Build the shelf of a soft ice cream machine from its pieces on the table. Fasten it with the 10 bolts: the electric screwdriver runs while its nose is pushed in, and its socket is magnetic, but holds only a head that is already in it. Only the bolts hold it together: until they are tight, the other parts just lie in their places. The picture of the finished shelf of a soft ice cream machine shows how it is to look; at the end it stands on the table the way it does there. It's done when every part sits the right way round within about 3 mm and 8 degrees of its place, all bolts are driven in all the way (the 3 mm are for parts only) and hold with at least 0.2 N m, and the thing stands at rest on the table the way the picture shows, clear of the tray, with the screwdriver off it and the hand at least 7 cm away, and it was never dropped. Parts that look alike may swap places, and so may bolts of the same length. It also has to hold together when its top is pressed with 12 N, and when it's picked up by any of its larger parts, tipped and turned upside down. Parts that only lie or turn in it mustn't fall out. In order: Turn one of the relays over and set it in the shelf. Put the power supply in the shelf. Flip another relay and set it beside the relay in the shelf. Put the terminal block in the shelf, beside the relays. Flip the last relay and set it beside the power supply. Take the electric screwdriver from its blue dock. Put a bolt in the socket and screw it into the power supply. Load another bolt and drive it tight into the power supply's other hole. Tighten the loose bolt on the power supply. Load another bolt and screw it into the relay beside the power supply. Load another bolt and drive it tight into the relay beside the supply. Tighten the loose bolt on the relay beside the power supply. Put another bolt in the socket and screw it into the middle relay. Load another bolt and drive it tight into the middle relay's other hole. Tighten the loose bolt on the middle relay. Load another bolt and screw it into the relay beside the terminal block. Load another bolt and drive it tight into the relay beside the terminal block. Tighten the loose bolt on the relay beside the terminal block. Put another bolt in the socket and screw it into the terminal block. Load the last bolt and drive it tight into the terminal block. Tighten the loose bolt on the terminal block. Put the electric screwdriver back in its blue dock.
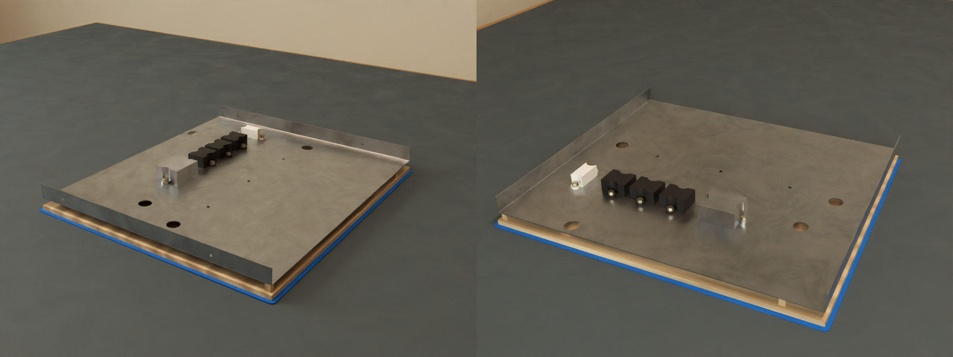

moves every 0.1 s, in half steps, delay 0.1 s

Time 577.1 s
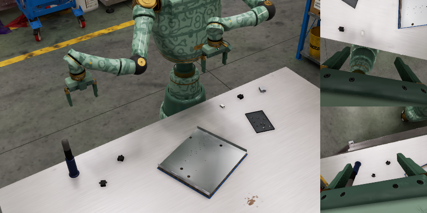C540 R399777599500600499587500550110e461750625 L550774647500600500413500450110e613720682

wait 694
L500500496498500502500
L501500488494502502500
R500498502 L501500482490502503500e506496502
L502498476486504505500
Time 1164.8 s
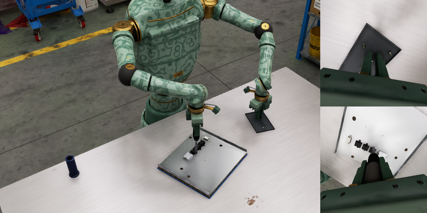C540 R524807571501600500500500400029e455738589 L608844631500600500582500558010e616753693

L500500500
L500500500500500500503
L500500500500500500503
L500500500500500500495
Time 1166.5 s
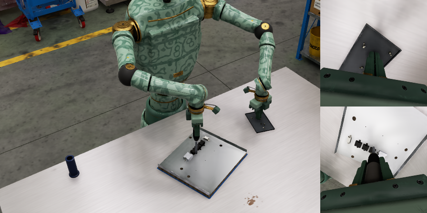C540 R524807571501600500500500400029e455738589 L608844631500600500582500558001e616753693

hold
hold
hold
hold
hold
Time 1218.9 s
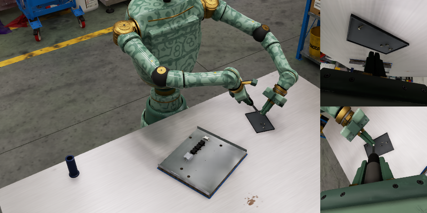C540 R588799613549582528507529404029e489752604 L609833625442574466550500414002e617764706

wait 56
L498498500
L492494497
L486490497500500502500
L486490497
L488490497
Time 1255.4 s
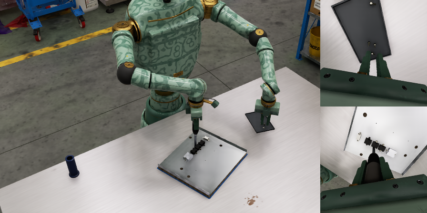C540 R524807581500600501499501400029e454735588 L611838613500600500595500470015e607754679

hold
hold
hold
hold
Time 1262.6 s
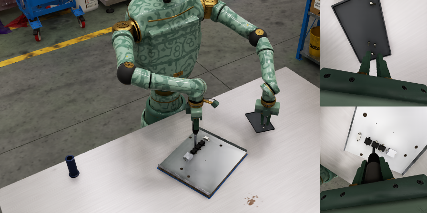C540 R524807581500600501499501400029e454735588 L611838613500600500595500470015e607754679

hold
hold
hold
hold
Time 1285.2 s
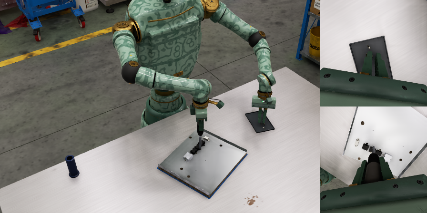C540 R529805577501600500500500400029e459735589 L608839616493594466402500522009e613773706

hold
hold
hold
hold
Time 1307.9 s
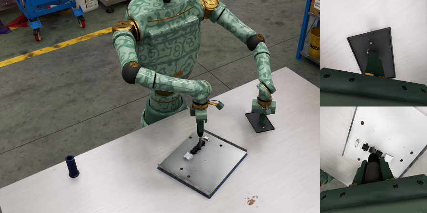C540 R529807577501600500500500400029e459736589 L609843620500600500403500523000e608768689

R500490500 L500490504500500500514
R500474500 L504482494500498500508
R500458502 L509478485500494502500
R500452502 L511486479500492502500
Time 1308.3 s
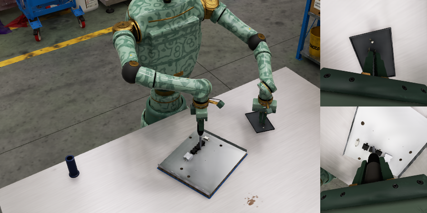C540 R529803577501600500500500400029e459734589 L610840619500600500402500522006e609767690

R500464500 L514496477500492500500
R500480500 L511500485
R500490500 L504500494
hold
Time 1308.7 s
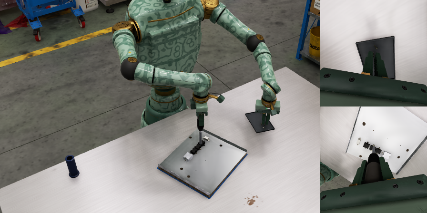C540 R529797577501600500500500400029e459730589 L612839615499600501402499518006e606765685

hold
hold
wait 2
L500500502500498500500
hold
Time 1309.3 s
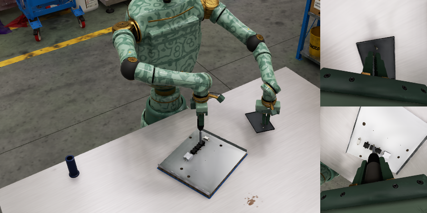C540 R529797577501600500500500400029e459730589 L612839615500600500402500518006e606765685

hold
hold
L498498500
hold
hold
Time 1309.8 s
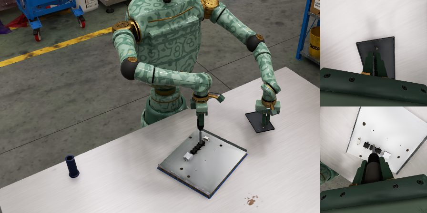C540 R529797577501600500500500400029e459730589 L612839615499600500401499517006e606765685

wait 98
L500496500500496500507
L498492494498486500500
L497484488498472498500
L493480480500454498500
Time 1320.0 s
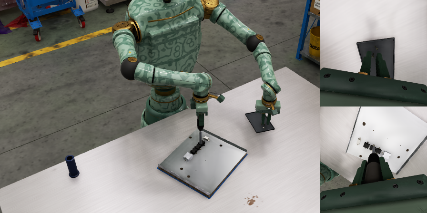C540 R529797577501600500500500400029e459730589 L612838614499600500401499512013e606765684

L493484478500450500500
L497504486500468500500
L498518498500488500500
L498512502
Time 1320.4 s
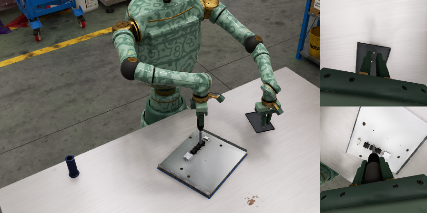C540 R529797577501600500500500400029e459730589 L611837610500600500402500482013e603765680

hold
hold
hold
hold
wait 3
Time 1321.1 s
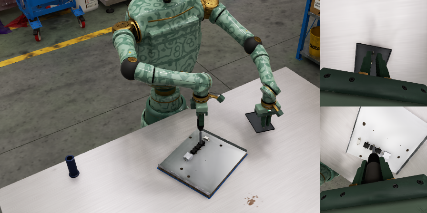C540 R529797577501600500500500400029e459730589 L611838610500600500402500481013e602766680

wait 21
L498504502500498500500
L498510504500496500500
L498516506500496500500
L497518508500496500500
L498516506
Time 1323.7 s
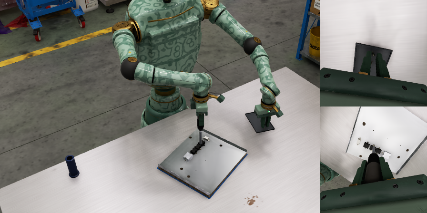C540 R529797577501600500500500400029e459730589 L611840611500600500402500479013e602767680

L500512504
L500508502
L500506500
L498504500
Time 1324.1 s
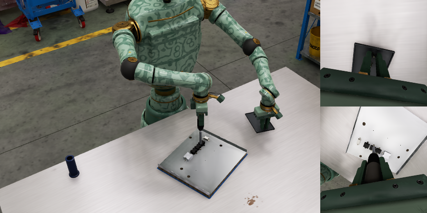C540 R529797577501600500500500400029e459730589 L611844611500600500403500478013e601768681

hold
L500500502
L500500502500500500497
hold
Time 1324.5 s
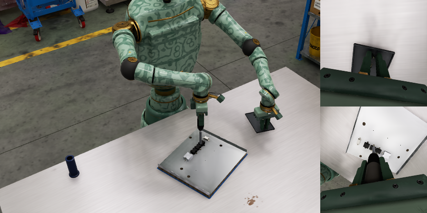C540 R529797577501600500500500400029e459730589 L611844611500600500403500478013e600769680

hold
hold
L500500502500500500497
hold
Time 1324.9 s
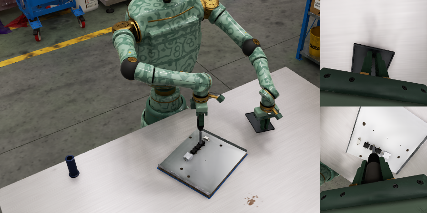C540 R529797577501600500500500400029e459730589 L611844611500600500403500478006e600769680

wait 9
L500496500
L500486502
L495482512
L490488531
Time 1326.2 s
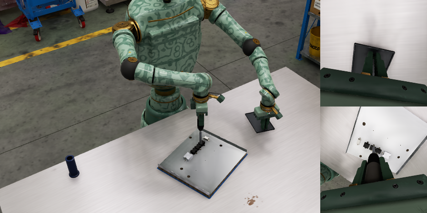C540 R529797577501600500500500400029e459730589 L611843611500600500403500478006e601768681

L485494549
L480496557500500500500
L480500555
L483506547e511522547
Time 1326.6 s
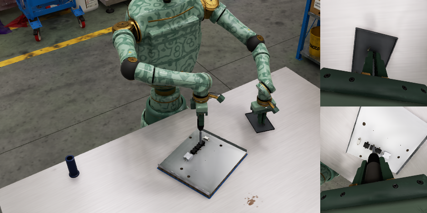C540 R530797577501600500500500400029e459730589 L608841621501600500403500478006e608769691

L488508533
L493512516
L498510504500500500505
hold
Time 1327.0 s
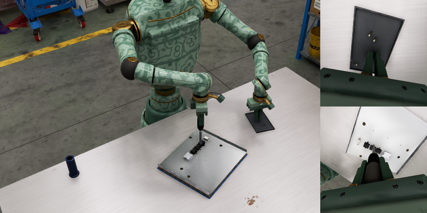C540 R529797577501600500500500400029e459730589 L605843628500600500403500477006e610773699

L500500500
hold
hold
hold
L500494500
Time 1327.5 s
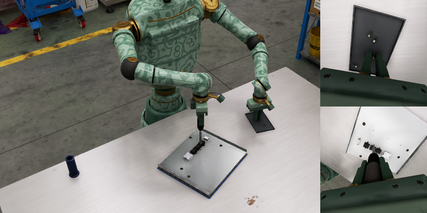C540 R529797577501600500500500400029e459730589 L605844628500600500403500477011e610773698

L500486500e500502502
L500482498500488500503e492518503
L502484496500470500503e472542502
L506490496502466502497e468540500
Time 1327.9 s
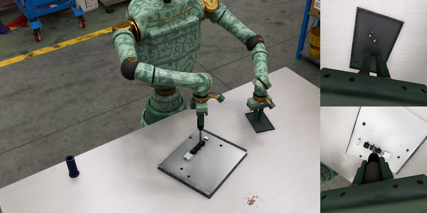C540 R529797577501600500500500400029e459730589 L606841627500600499404500471014e609774699

L506496500502480502500
hold
hold
hold
hold
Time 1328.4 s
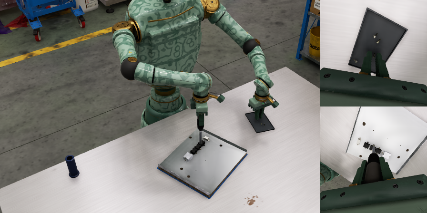C540 R529797577501600500500500400029e459730589 L606841627499600500409499459011e605780699

L498498500500500500503
hold
L500500502500500500497
L500500502
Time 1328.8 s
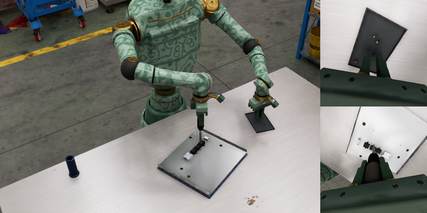C540 R529797577501600500500500400029e459730589 L606841627499600500409499459014e605779699

hold
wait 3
L500498500500500500503
hold
L500498502500500500497
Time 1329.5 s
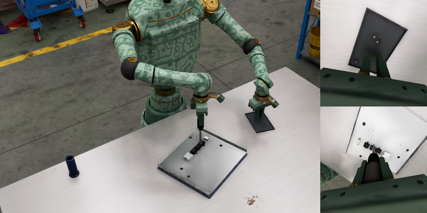C540 R529797577501600500500500400029e459730589 L606841627499600500409499459014e605779699

hold
hold
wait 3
L498500500500500500503
hold
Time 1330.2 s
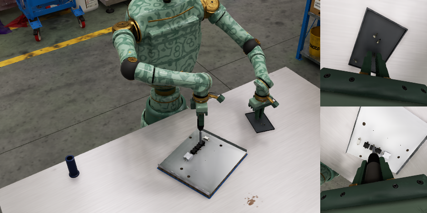C540 R529797577501600500500500400029e459730589 L606841627499600501409499459011e605779699

L500498502500500500497
L500498502
hold
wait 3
L500498500500500500503
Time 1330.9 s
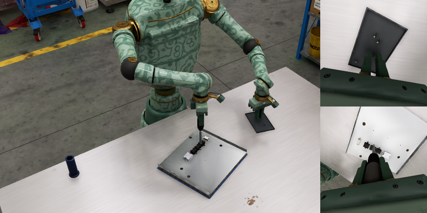C540 R529797577501600500500500400029e459730589 L606841627499600501409499459011e605779699

hold
L500498502500500500497
hold
hold
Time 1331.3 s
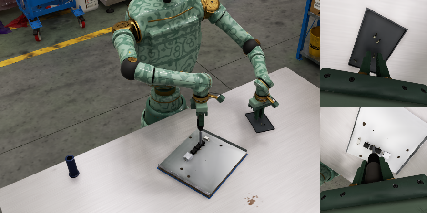C540 R529797577501600500500500400029e459730589 L606840627499600501409499459013e605779699

hold
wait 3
L498500500498500498503
hold
L500498502500500500497
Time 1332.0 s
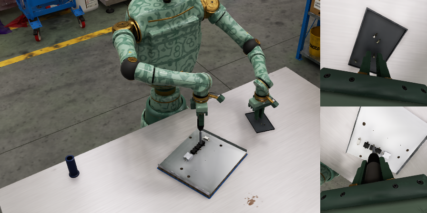C540 R529797577501600500500500400029e459730589 L606841627500600500409500459014e605780699

hold
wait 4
L498500500500500500503
hold
L500498500
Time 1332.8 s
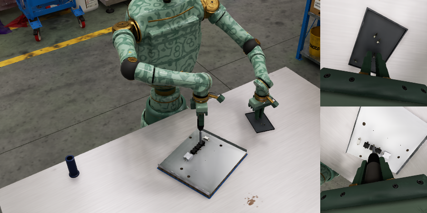C540 R529797577501600500500500400029e459730589 L606841627499600500409500459012e605780699

L500498502500500500497
hold
hold
L500498500
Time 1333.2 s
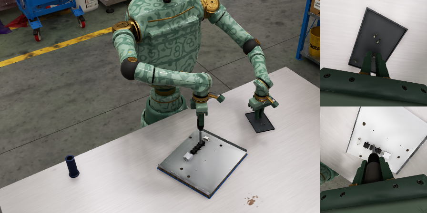C540 R529797577501600500500500400029e459730589 L606841627499600500409500459012e605779699

hold
hold
L500500502500500500503
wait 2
L498498500
L498498500500500500497
hold
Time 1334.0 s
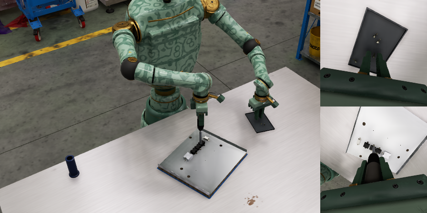C540 R529797577501600500500500400029e459730589 L606841627499600501409500459015e605779699

hold
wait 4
L500498502500500500503
hold
L500498502500500500497
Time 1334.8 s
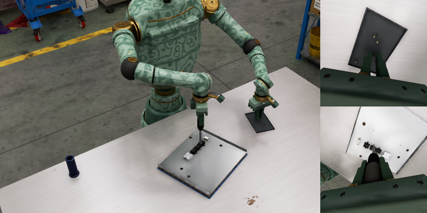C540 R529797577501600500500500400029e459730589 L606841627499600501409500459015e605779699

hold
hold
L500500500
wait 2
L500498502498500500503
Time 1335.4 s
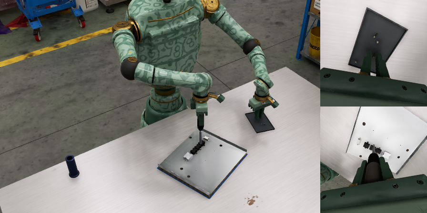C540 R529797577501600500500500400029e459730589 L606841627499600501409500459012e605779699

hold
L498498502500500500497
L498498500
hold
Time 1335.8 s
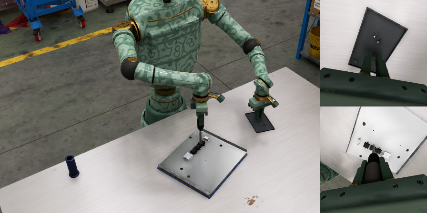C540 R529797577501600500500500400029e459730589 L606841627499600500409499459012e605780699

hold
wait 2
L500500500500500500503
hold
L500498502500500500497
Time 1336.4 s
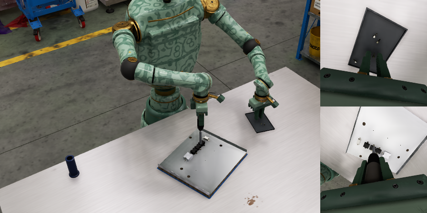C540 R529797577501600500500500400029e459730589 L606841627499600500409499459015e605780699

hold
hold
L500500500500500500497
hold
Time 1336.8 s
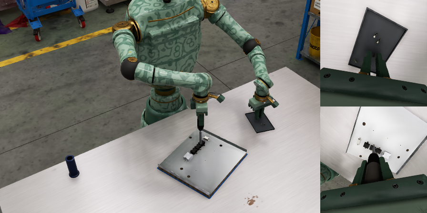C540 R529797577501600500500500400029e459730589 L606841627499600500409499459008e605779699

hold
L498498502
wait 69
L500500500
L498504496498504498500
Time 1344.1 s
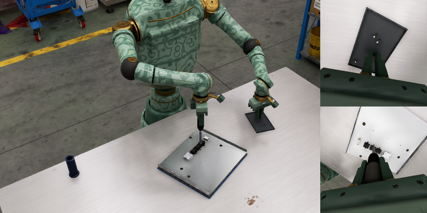C540 R529797577501600500500500400029e459730589 L606841627499600500409499459009e605779699

L496510494498506498500
L496512496
L498512498500502500500
L498508498
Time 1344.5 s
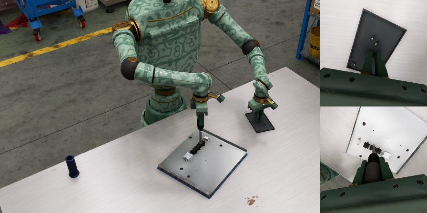C540 R529797577501600500500500400029e459730589 L606843626500600500408500462009e604780698

L500506500
hold
hold
L500500502500500500503
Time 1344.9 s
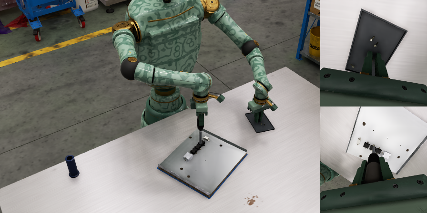C540 R529797577501600500500500400029e459730589 L606844625500600500407500462009e603781697

L500500502500500500503
L500500502500500500496
hold
hold
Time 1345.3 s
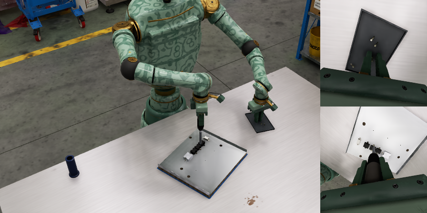C540 R529797577501600500500500400029e459730589 L606844625500600500407500462006e603781697

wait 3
L500500500500500500504
L500500500500500500504
L500500500500500500504
L498500500498500500491
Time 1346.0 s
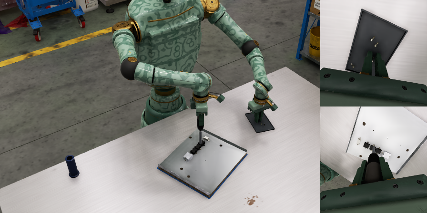C540 R529797577501600500500500400029e459730589 L606844625500600500407500462009e603781697

hold
L500500502
hold
hold
hold
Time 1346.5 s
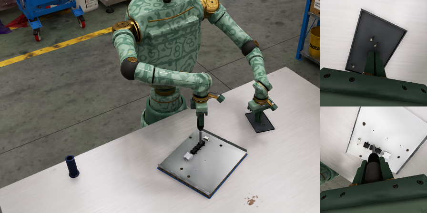C540 R529797577501600500500500400029e459730589 L606844625500600499407500462002e603781698

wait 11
R506498504502500498500 L500492500
R515498511502500496500 L500478502500502500500
R535496522505500490500 L498468506500518502500
R558494538509500485500 L495466512496542506500
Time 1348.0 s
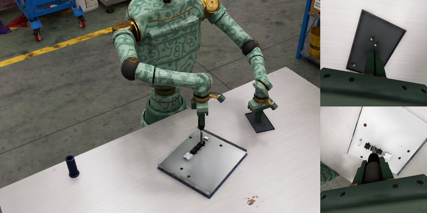C540 R531797578502600501500501400029e459730589 L606842625500600499407500463002e604780698

R573494549511500481500 L493472516493562508500
R581494555512500477500 L493480518491570507500
R584494558514500477500 L493484520489572507500
R586494558514500477500 L493486520489574507500e528476528
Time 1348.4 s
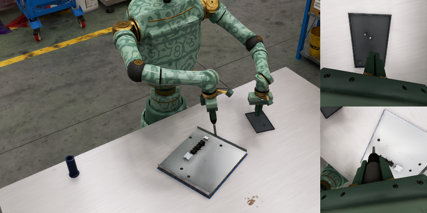C540 R546796587516598509500509400029e466735590 L605836628495600496400495504002e609776703

R584494558514500475500 L493488520488574507500
R583492556514500475500 L493488520486572507500
R581492553514500475500 L493486518484572505500
R583494554514502475500 L493486518482572503500
